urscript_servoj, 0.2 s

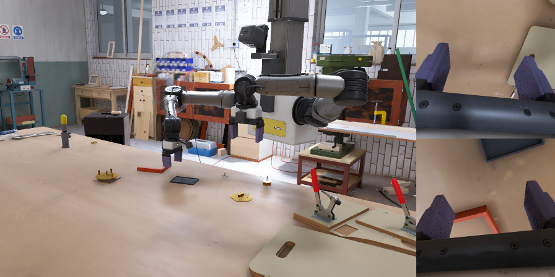R joints 94 53 -111 116 85 -73 -56, 456 -254 73, 0 0 -100, 88 48 0, 93. L joints 123 51 -112 108 115 -90 73, 469 261 291, -8 -2 -100, -34 94 0, 86. Torso joints 237. Base. Camera 1308 1162 557, -58 -78 -22, -80 60 1
servoj([1.6487, 0.9302, -1.9384, 2.0263, 1.4751, -1.2744, -0.9700]) # right
rq_move(2) # right
servoj([2.1385, 0.8914, -1.9510, 1.8889, 2.0041, -1.5637, 1.2693]) # left
rq_move(23) # left
set_torso([0.237])
set_base([0.000, 0.000, 0.0000])

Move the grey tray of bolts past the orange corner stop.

servoj([1.6486, 0.9311, -1.9384, 2.0272, 1.4736, -1.2734, -0.9696]) # right
servoj([2.1384, 0.8900, -1.9513, 1.8873, 2.0048, -1.5652, 1.2688]) # left
set_base([-0.005, -0.002, 0.0623])
